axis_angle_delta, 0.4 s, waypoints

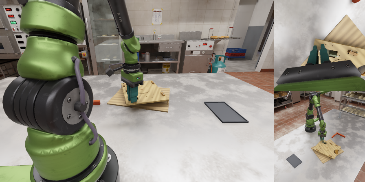R 313 -115 50, 0 0 -100, 84 54 0, 13. Camera -174 -122 314, 90 -2 -43, -3 -100 -1

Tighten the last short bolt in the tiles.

position: -0.3 -0.2 0.0; rotation: 0.00 0.00 1.00 17.2
